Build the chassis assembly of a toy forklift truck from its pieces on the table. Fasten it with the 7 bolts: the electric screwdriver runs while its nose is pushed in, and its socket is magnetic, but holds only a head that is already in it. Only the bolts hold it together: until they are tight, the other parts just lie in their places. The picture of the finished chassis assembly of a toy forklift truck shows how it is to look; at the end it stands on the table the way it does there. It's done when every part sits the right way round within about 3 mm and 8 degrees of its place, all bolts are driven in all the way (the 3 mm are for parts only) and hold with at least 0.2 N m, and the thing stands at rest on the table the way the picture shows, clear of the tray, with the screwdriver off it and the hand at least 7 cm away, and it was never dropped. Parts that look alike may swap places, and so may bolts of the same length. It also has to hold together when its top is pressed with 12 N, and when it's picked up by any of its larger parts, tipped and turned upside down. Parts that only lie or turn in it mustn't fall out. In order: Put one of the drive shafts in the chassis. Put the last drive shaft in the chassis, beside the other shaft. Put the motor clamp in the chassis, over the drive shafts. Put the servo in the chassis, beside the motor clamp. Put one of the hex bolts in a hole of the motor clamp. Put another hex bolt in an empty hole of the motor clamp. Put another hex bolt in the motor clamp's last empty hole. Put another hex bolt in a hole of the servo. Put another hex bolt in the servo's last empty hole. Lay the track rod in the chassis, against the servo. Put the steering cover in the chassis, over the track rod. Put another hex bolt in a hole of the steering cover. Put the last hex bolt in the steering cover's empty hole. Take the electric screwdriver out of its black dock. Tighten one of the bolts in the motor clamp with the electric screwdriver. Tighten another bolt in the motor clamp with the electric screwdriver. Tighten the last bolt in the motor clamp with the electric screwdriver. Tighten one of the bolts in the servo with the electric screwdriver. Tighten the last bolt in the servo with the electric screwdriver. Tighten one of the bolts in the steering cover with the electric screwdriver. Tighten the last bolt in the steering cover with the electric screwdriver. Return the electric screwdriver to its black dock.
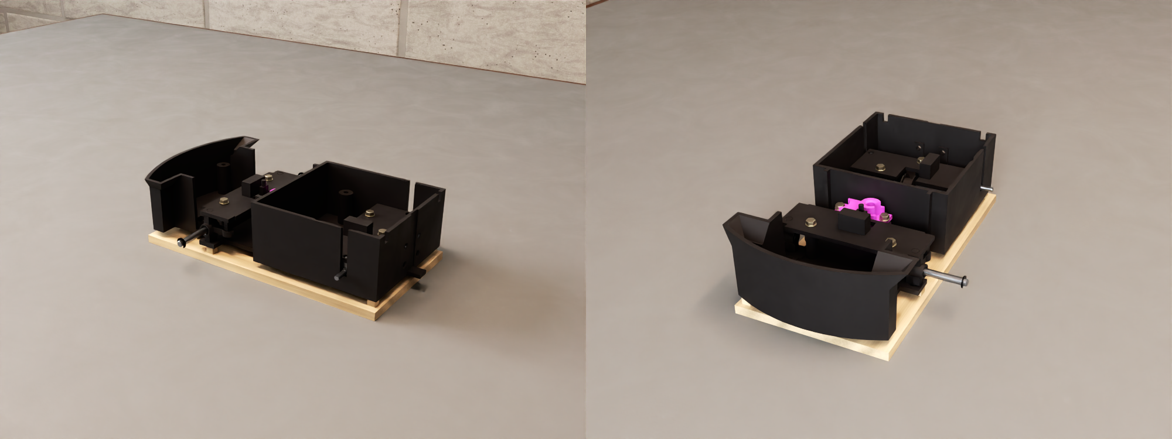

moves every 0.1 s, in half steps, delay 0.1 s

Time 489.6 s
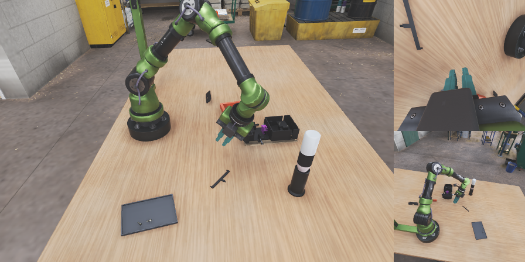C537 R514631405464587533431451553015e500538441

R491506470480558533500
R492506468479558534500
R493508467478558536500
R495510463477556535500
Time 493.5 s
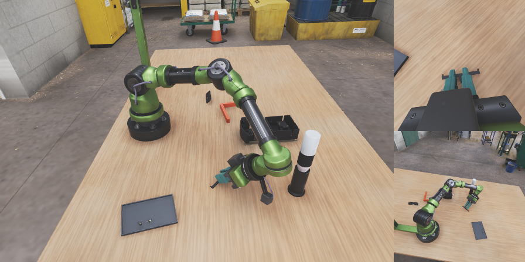C537 R512644378446571546565500576015e516578420

hold
R500500500500500500485
hold
hold
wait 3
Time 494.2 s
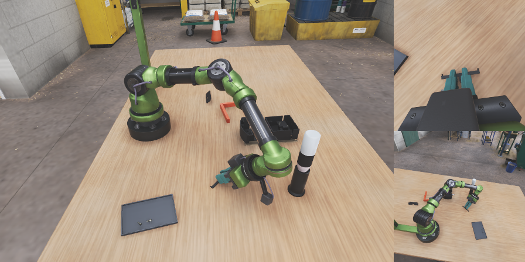C537 R512644378446571546565500576006e516578420

hold
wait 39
R500496500
R500492500
R500482500
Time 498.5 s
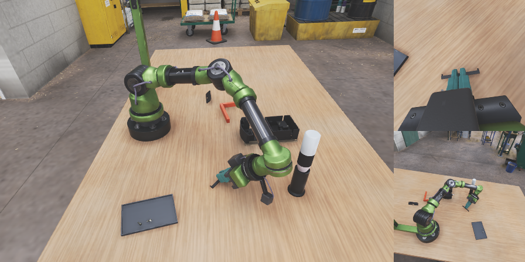C537 R512643378446571546565500576005e516578420

R499474502
R506462510501500494500
R513452518502498483500
R526450536501494464500
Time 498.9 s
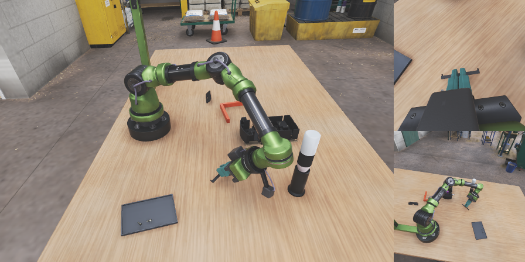C537 R514635380450573546564496576005e515570423

R539458555501490448500
R549468565498488440500e491428588
R551478566495486436500
R551484566491484436500
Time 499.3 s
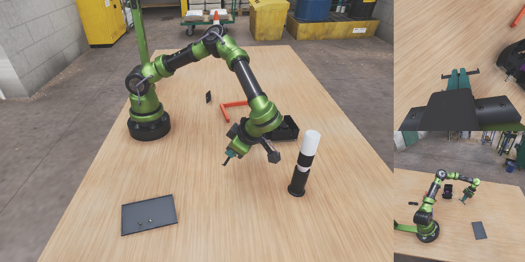C537 R522629391476587542553475581005e514558436

R552484569488484437500
R553486567486482438500
R552488564480482440500
R552492564477484442500e456466587
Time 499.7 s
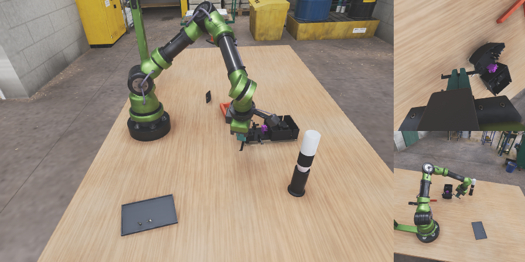C537 R534625407519593531523465591005e504543459

R551496566474484443500
R548500562472486446500
R542502557472488451500e461494572
R538504552473490456500
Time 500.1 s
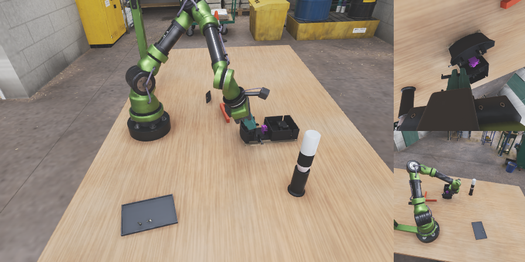C537 R544625421552584516502480598005e495539477

R538508548473492461500
R533518540476494469500
R525528529481496476500
R516532517490498485500
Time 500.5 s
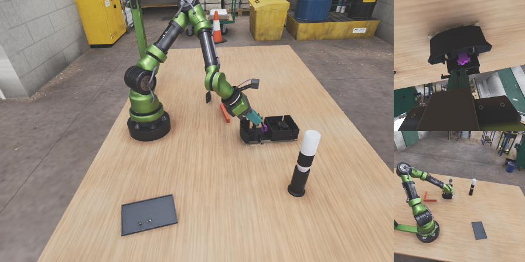C537 R551629429570571506494498600005e493545489

R505530507495498493500
R499520502
R500508500500500500500
hold
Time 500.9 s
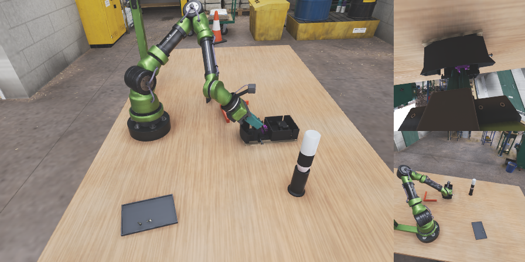C537 R551633430572569504493501600005e496549490

hold
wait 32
R500502500
R500506500
R500512500
